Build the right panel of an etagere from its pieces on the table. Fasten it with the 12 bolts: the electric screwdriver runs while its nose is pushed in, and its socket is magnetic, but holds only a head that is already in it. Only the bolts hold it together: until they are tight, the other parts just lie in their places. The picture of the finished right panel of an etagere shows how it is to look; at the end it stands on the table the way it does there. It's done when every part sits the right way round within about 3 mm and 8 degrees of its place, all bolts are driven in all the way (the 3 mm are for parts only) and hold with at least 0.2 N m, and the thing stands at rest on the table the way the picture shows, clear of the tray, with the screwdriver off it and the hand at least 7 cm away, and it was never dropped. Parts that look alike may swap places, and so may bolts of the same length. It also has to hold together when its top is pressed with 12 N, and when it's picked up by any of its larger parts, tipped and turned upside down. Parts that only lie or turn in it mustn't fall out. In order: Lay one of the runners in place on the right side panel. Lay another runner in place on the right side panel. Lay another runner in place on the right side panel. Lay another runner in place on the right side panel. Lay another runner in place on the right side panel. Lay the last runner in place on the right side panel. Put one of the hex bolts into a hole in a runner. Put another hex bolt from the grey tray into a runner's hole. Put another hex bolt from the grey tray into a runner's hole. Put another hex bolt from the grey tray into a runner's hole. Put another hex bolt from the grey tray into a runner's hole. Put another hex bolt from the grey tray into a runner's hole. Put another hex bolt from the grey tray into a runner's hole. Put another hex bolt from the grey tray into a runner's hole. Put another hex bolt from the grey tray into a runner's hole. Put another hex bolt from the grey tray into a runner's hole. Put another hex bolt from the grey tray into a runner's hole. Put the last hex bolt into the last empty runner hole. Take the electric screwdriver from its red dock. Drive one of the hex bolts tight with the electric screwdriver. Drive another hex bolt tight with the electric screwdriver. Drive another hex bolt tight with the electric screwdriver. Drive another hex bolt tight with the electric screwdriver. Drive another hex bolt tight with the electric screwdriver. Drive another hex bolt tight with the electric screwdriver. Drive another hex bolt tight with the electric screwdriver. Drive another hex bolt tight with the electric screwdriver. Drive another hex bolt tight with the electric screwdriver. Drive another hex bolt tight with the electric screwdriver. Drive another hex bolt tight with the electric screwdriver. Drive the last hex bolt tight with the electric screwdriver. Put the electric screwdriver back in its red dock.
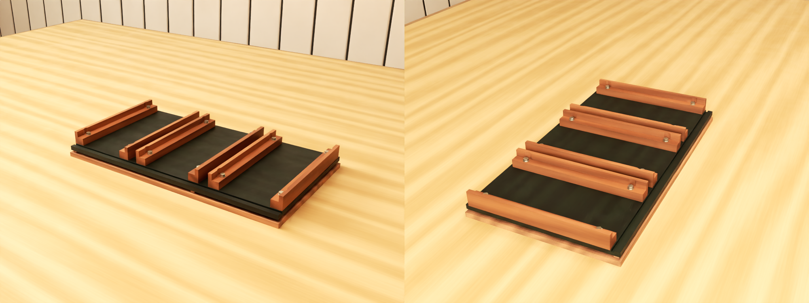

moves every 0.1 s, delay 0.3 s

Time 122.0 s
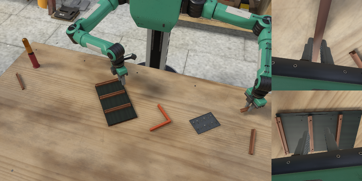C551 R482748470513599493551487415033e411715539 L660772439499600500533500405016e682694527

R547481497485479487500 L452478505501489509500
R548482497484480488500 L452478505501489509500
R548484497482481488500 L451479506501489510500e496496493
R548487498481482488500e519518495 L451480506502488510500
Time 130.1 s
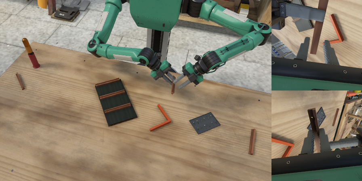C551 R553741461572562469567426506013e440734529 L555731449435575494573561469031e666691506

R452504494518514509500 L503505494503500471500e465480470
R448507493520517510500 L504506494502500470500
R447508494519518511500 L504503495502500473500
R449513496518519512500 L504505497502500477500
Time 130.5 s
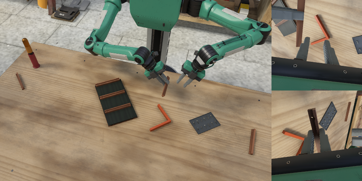C551 R543742460565571471571430489013e436730529 L558729448456590496586541469031e660686500

R449514495517520513500 L503503498501500484500
R448516496516520513500
R448518496515521513500 L500499501
R449519496513521514500
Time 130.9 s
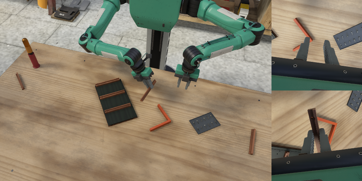C551 R518747457543588481572454448013e429723529 L561732445497600500595503470031e646678490

R451520496511520514500e498495499
R451522495510520514500
R456522496508519513500
R465518496505516511500
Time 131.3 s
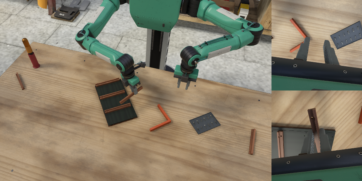C551 R496756454520598491557481420013e425718530 L561732445500600500595500470031e643677489

R477512497503510508500
R489504499
R497499501500501501500
hold
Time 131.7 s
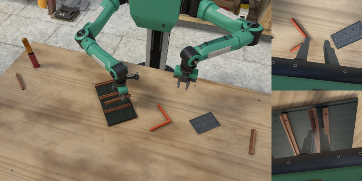C551 R479765452502600499536499407013e425717530 L561732445500600500595500470031e643678488

hold
R500499501
hold
hold
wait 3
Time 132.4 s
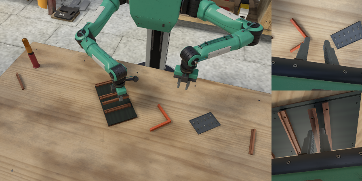C551 R477765452500600500534500406013e425717529 L561732445500600500595500470031e643678489

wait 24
R500504501
R500510502
R500518502
R500525501
R500523500501500499500
R500515500
R500508500
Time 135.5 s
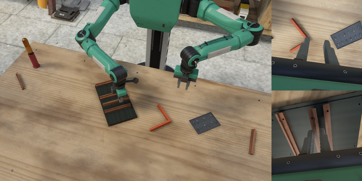C551 R477770452500600500534500406013e425719530 L561732445500600500595500470031e643678489

R500505501
hold
hold
R501502501
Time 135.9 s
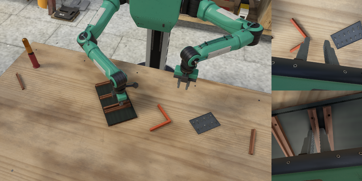C551 R478777452500600501534501406013e427722530 L561732445500600500595500470031e643677489

hold
hold
hold
hold
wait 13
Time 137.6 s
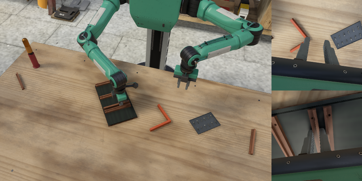C551 R477778452500600501534501406013e427722530 L561732445500600500595500470031e643678488

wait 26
R501502501499500500514
R501502501499500500505
hold
hold
R500499501
R500495502
R500488502
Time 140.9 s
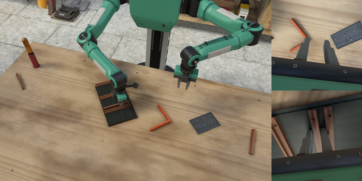C551 R478778452500600500534500406018e427722530 L561732445500600500595500470031e643678488

R499479501
R499473501
R499473501
R499479501
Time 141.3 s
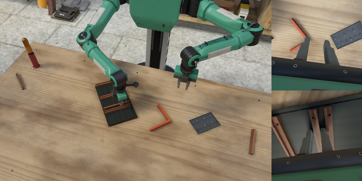C551 R478775452500600500534500406018e426721530 L561732445500600500595500470031e643678489

R499489501
hold
hold
hold
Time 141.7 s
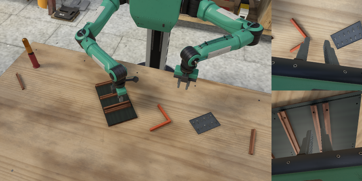C551 R478765452500600500534500406018e425716529 L561732445500600500595500470031e643677489

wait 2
B500503500
B502514500
B504529500
B505540500
B505543501
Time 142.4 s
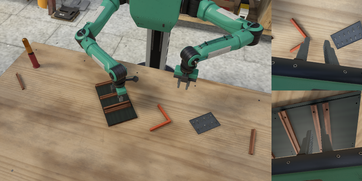C551 R478765452500600500534500406018e426716529 L561732445500600500595500470031e644678488

B505537501
R498499502500501500500 B503522500
L494497503500500499500
R494499503
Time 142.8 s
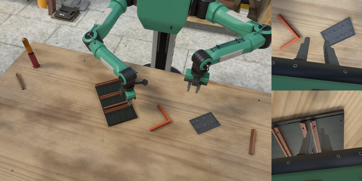C551 R490765446501600500534500406018e440716522 L573732439500600500595500470031e658678482

hold
hold
hold
hold
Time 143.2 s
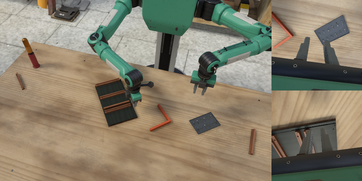C551 R496765443500600501533500406018e444716520 L579732436500600500595500470031e662677479

hold
hold
L499498502
hold
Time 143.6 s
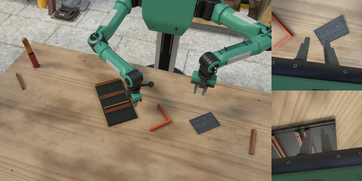C551 R497765442500600501534501406018e445716520 L581732436500600500596500471031e663678480

L500499501
hold
hold
hold
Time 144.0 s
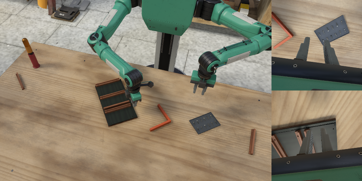C551 R497765443500600501534500406018e445716520 L580732436500600500596500470031e663677480

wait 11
L503500499
L509501497500500500504
L519503492500501500500
L529505486500502500503
L538506482
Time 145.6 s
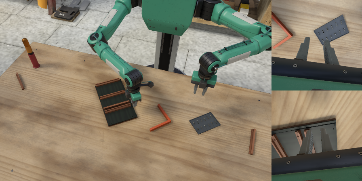C551 R497765443500600501534500406018e445716520 L581732435500600500596500470032e663678480

L541507482500501500500e516504511
L543508482499502500500
L542509481499502500500
L541510481
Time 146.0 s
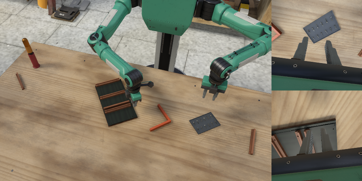C551 R497765443500600501534500406018e445716520 L595735428500600501595500469038e669680483

L541513482500502499505
L541514483e507505506
Re502499499 L542515483499502500497
L541514482
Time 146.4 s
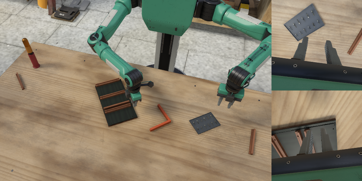C551 R497765443500600501534500406018e445716520 L613740420499600501594501466038e676683488

L539515482500501499500
L538518482500501499500
L537518482499502500500
L537519483499502500500
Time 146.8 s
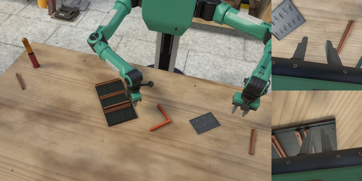C551 R497765443500600500534500406018e445716520 L631747411499600500593501464040e680684491

L538520483
L532518486500501499500
L526516489
L515510493499501499500
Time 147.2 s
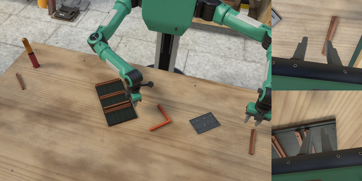C551 R497765443500600501534500406018e445716520 L648756403499600501592501461040e679689491

L507503498
L501499501499500500500
hold
hold
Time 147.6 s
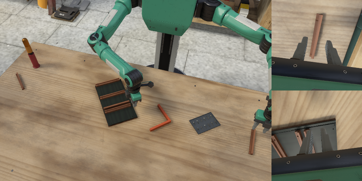C551 R497765443500600501534500406018e445716520 L658762398500600501592500460040e677692489

hold
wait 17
L499498501500500500497
L499504501500500500507
L500511501500500500495e494503495
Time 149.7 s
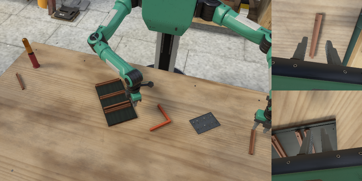C551 R497765443500600501534500406018e445716520 L658762398500600500592500460040e677692489

L500520502
L500527502
L500528501
L500523500
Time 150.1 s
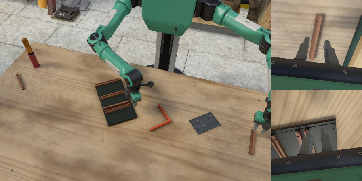C551 R497765443500600501534500406018e445716520 L658766398500600500592500460032e677693489

L499516501
L500510502500500500503
L500505501
hold
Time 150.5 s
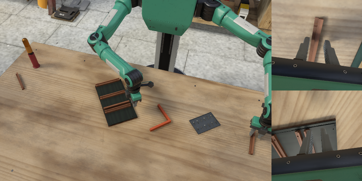C551 R497765443500600501534500406018e445716520 L658777398500600500592501460032e675697487

L499499501500500499494
L499498502500500499464
hold
hold
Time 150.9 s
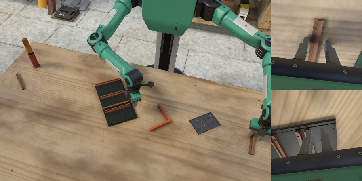C551 R497765443500600501534500406018e445716520 L658780398500600501592501460035e674699487

hold
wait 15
R499499501500500500503
R502495501499502498500 L499494501
R507490500497505496508 L499488501
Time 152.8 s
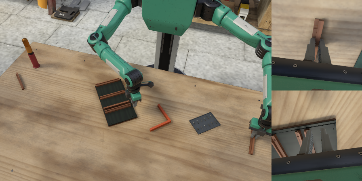C551 R497765443500600501534500406018e445716520 L658780398500600501592500460008e674699487

R513483498495510492500 L497480502499500501500
R520476496494515487506 L494472504497500502500e507487505
R524470495494518483500e498507503 L484469506494498504500
R527468495494519481500 L470472509491497506500e516490513
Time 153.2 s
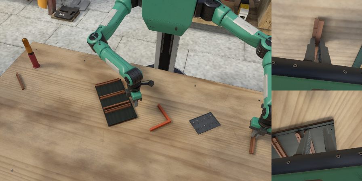C551 R499762442504600498528497404028e444716520 L658777398500600501592500460008e674698487

R527473495495519481500e500514503 L459478512490497508500
R527470493495519480500 L452478514487496511500e518493517
R527475494497519479500 L451484517487495512500
R526472493498518478500 L450481517487496512500
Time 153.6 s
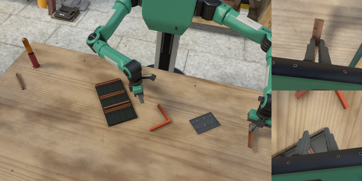C551 R510750439527595485499485401034e443718522 L649765401494599490593502463008e681694492

R527475494500517477500 L450484517487496512500
R528475494501516477500 L450485516486496512500
R527476494501515477500 L449487515486496513500
R526478495502514477500 L449487515487496513500e502501502
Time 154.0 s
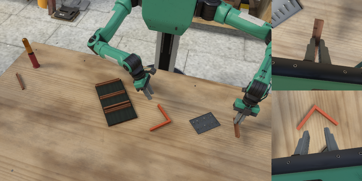C551 R522739436549582471467486407034e443723524 L628758407479593470594511468008e689692501

R523480496502511478500 L448488515487497513500
R520483497502509482500 L446489515486497513500
R512489499501505488500 L446490516487497514500
R505495501500502495500 L447490517487497514500
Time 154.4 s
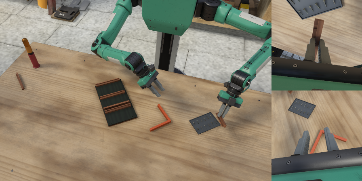C551 R532730433564566461447502415034e447731525 L609754413467582453593521470008e692693504

L449490516487497514500
L448491516487497514500e483524485
Re503502500 L450493515487498514500
L449495516487498514500
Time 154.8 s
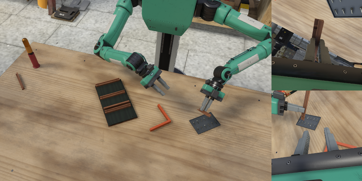C551 R538725432572554457442514420034e450736525 L583749420454561435589534469008e689697501

L451497515487498514500e472542485
L451494514487498514500
L456494513489499513500
L464495512491499511500
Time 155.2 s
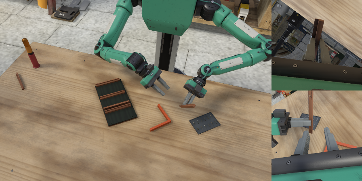C551 R538725432572554457442514420034e451736525 L561747427446537425581546465008e681711495

L478496508494499507500e481521496
L491498504497500502500
hold
L500499501
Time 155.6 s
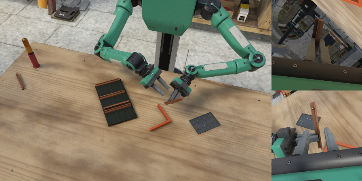C551 R538725432572554457442513420034e451736525 L544745432443516420573555459008e668728491

hold
hold
hold
hold
hold
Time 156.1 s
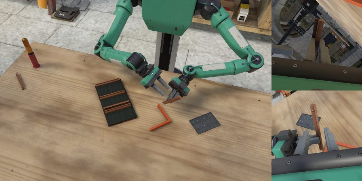C551 R538725432572554457442513420034e451736525 L543745432442514419573554458008e666729491

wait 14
R503502499500500500503
R509507496
R517512492500499500497
R522515489
R521514489
R515510493
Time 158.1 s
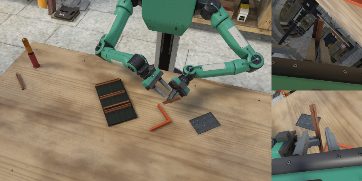C551 R540727431572554457442514420037e452736525 L543745432443514419573554458008e666729491

R508505496
R503501499
hold
hold
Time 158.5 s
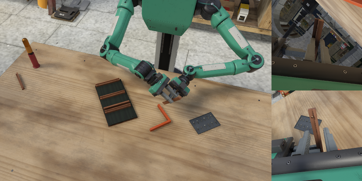C551 R549733426572555458442514419031e460737522 L543745432443514419573554458008e666729491

R499499502500500500469
hold
hold
hold
hold
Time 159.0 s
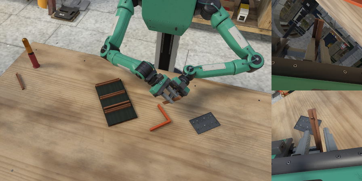C551 R549734426572555457442514419020e461737521 L543745432442514419573554458008e666729491

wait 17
L500499501500500500523
hold
hold
hold
L500498503
